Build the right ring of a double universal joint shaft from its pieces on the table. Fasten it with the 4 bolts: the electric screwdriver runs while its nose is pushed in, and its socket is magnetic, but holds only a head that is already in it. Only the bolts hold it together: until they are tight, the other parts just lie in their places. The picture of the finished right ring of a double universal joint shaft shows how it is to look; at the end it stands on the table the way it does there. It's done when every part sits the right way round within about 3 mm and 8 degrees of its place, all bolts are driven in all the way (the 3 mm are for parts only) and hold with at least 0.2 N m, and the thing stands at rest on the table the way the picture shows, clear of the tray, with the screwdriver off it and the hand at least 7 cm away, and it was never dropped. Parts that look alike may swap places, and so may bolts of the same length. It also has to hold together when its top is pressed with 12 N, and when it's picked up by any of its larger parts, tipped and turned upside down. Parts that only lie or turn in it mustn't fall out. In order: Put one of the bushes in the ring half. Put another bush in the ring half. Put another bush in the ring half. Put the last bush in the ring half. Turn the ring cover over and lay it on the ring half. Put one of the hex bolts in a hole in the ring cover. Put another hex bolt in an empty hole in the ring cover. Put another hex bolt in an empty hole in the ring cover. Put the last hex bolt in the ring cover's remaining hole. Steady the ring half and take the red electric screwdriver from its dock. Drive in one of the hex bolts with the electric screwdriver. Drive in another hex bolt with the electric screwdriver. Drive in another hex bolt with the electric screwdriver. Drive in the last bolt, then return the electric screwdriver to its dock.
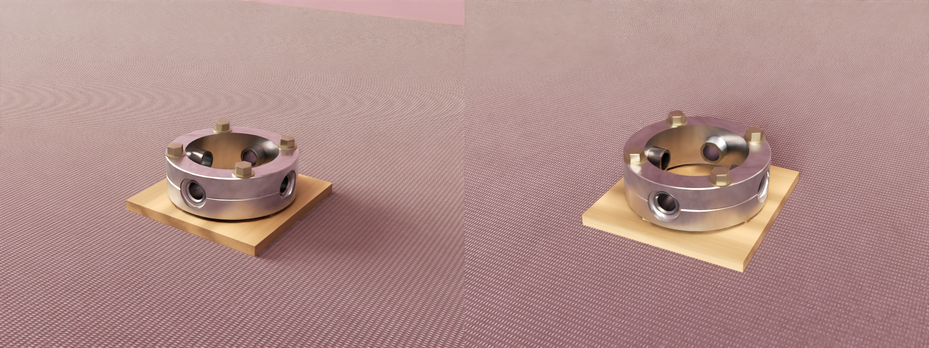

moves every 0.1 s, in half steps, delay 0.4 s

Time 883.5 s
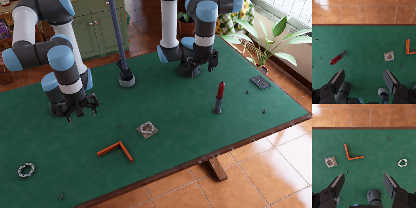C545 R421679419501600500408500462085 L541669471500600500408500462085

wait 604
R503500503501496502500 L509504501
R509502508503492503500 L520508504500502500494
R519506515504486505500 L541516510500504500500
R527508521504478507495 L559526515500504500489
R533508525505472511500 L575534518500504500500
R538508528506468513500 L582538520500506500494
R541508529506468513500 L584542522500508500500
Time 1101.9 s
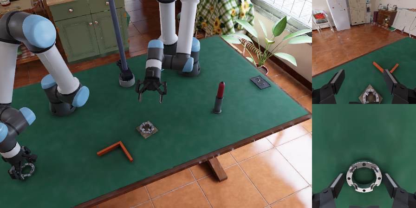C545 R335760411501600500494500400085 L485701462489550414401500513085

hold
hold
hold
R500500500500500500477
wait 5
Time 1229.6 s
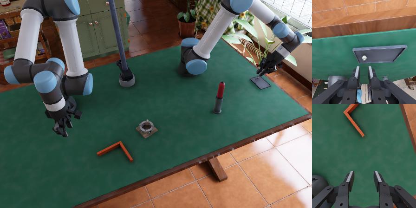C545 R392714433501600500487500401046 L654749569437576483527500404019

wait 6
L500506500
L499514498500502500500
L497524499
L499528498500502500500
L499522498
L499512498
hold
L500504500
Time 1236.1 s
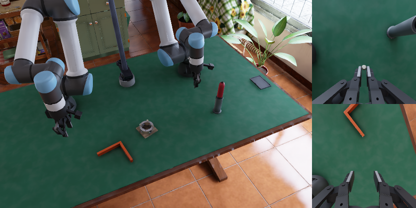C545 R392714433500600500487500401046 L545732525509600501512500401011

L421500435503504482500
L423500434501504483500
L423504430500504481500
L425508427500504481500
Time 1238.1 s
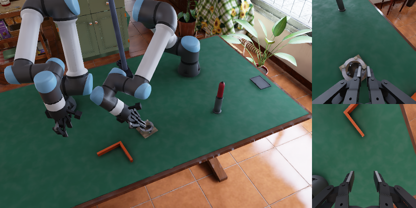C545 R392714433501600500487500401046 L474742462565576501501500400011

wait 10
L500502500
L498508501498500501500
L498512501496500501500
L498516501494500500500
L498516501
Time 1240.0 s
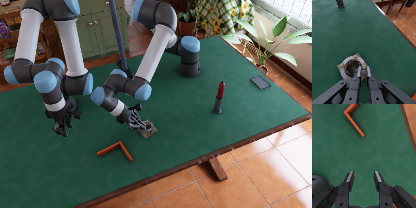C545 R392714433501600500487500401046 L473745462565576498501497400011

hold
L499502503
L497502503
L496502501
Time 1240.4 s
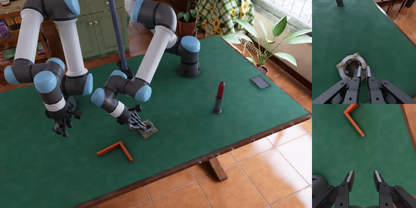C545 R392714433501600500487500401046 L473747462565576498501496400011

L497502499501500502500
L497502499
L499502498
hold
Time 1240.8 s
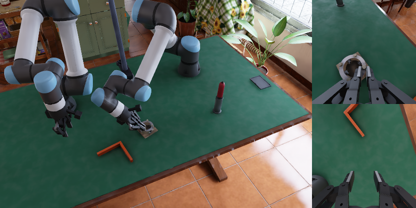C545 R392714433501600500487500401046 L473747462565576498501496400011

L502502499
hold
L502502499
hold
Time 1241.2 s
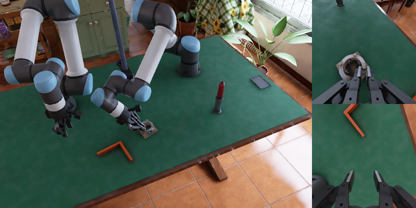C545 R392714433501600500487500401046 L473747462565576498501496400011

L500504500
hold
L498502501
hold
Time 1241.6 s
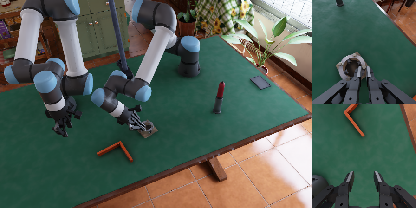C545 R392714433501600500487500401046 L473747462565576498501496400011

hold
hold
hold
hold
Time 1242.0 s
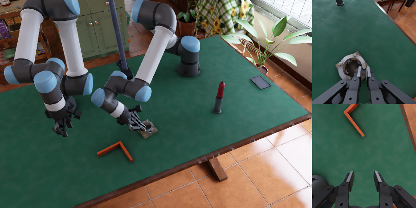C545 R392714433501600500487500401046 L473748462565576498501496400011

hold
L500502500
L500504500
L500506500
L500506500
L499506498
hold
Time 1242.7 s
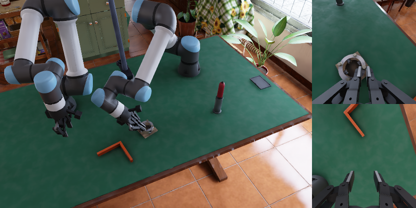C545 R392714433501600500487500401046 L473748462565576498501496400011

L500500500500500500515
L500500500500500500508
hold
hold
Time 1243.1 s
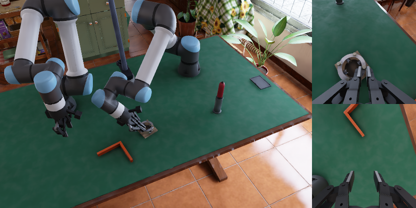C545 R392714433501600500487500401046 L473749462565576498501496400011

L500498500
L500490500
L498478501
L494464502
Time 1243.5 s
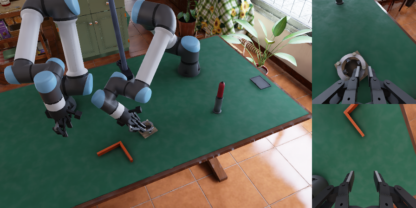C545 R392714433501600500487500401046 L473749462565576498501496400019

L492456502
L492462500
L495476497
L497490499
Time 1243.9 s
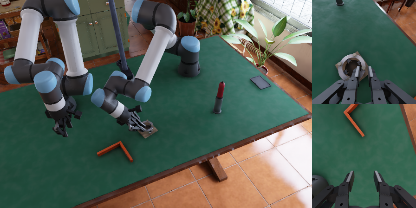C545 R392714433501600500487500401046 L473747462565576498501496400019

hold
hold
hold
hold
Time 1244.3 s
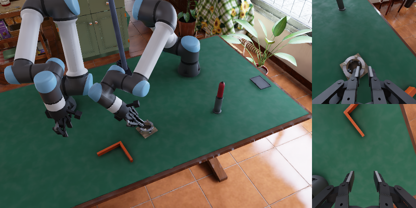C545 R392714433501600500487500401046 L471739462565576498501496400019

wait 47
R506500505499502498500 L505494503
R516502510499504496503 L512484505499500503500
R532504521500510492500 L521466508499500504500
R550504533498516486503 L533448513500500508504
R569506546494520481500 L545430517501498510500
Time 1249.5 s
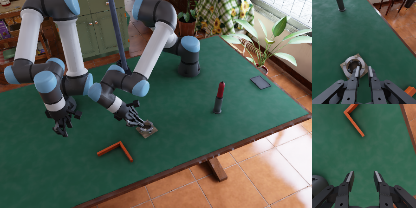C545 R392714433501600500487500401046 L471739462565576498501496400019

R582510554493524479503 L555420521501498510500
R589514556493526477500 L556418524501498510500
R589518556493526477500 L556418526501498510503
R588524558491526478500 L560418525501498510500
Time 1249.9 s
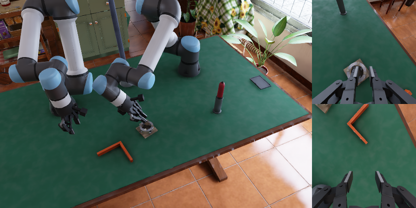C545 R401715439508600498478500403053 L477729464561579498501496400023

R583528558489524478506 L563420520502496512500
R583530558489524478500 L569426520502496512500
R582534556487524479500 L577436524500498515505
R582536554487524479500 L585454530501498516500
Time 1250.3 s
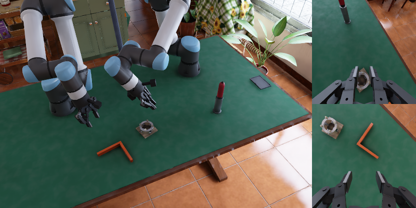C545 R420718451522597490459500409056 L490711470555584498503496400026

R582536554487524479506 L594472533501496516500
R581542552486524481500 L597484535501496516500
R579550551484524484500 L593492536501496516505
R578552549484522484500 L593498536499496517500
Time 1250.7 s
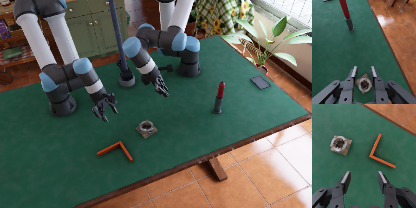C545 R438725464533591476443499418062 L506696475545589499505497400031

R576554548484522484504 L599500536500496519500
R566554536487518485500 L599500536500498519500
R552554519490512488500 L597500535499498517506
R532544502494506494500 L595498535501496516500
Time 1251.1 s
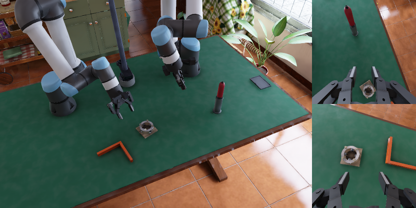C545 R455735475538584461428500430068 L527693483533594501508498400036

R518532492 L595498535501496516500
R508518493 L594500533499498517500
L594502531499498517504
L580510529500496515500
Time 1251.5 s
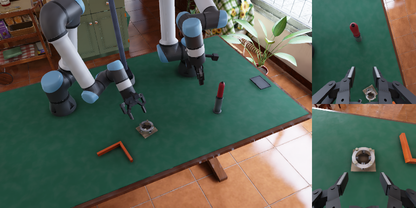C545 R468746482539577450420501440072 L549693491519598500510498401042

L565520528500496513500
L539526517
L514526506501500502500
L503518501
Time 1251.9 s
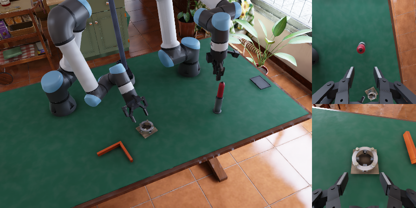C545 R470750481539577449420501440072 L569694499505600500512499401046

hold
hold
hold
hold
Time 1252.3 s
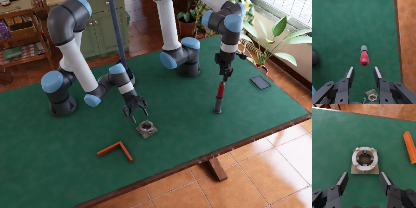C545 R470750481539577449420501439072 L576699502500600499513500401046

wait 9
R503504495 L499506498
R508510487 L499516498
R514518479 L500528500
R516526472 L500540500
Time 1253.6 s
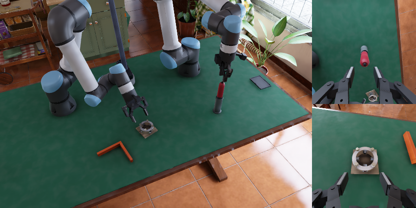C545 R470750481539577449420501439072 L576699502500600500513500401046

R514526477 L500546500
R507524489 L500550500
R501520497 L501550502
R498516501 L499548503
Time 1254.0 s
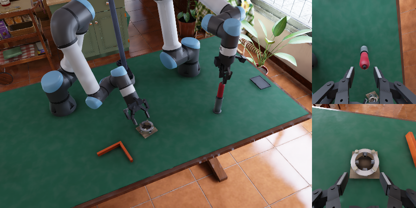C545 R472752477539577449420501439072 L576704502500600500513500401046

R498512501 L498538501
R498516501 L499524498
R499520503 L502514499
R499524503 L502508499
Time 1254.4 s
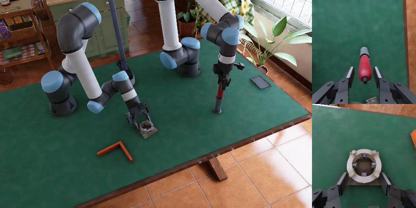C545 R473757475539577449420501440072 L576715502500600500513500401046

R499526503 L500504500
R499526503503500501506 L500504500
hold
hold
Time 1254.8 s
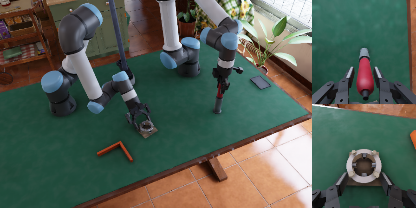C545 R473757475540576448420500440074 L576720502500600500513500401046

hold
hold
hold
hold
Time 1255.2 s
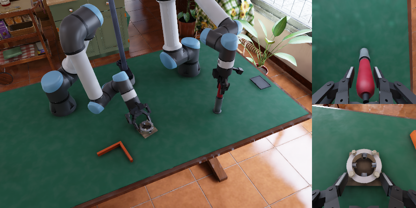C545 R473758475540575447420500440075 L576721502500600500513500401046

hold
hold
hold
hold
hold
L499500498500500500469
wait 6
L501502502502500499500
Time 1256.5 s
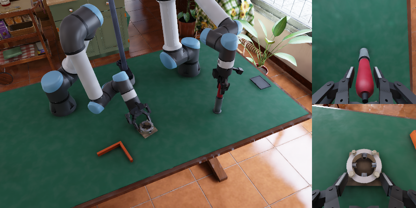C545 R473758475540575447420500440075 L576720501500600499513499401046

hold
hold
hold
hold
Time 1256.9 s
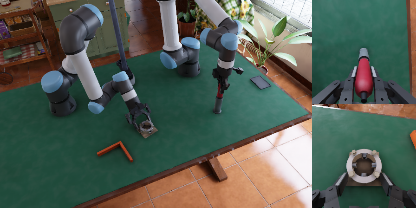C545 R473758475540575447420500440075 L576720501500600499513499401030

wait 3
L501496502
L501484502
L501462502
L500436500
L500416500
L501404502
L500400500
L497396497
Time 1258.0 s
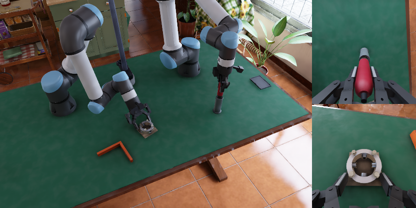C545 R473758475540575447420500440075 L576716502500600500513500401029

L478406490
L449424478
L424452471
L408478466
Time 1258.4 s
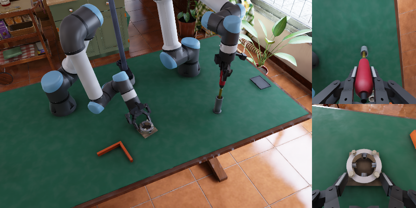C545 R473758475540575447420500440075 L576697502501600499513499401029

L401496466
L399502467
L399506465
L403512465
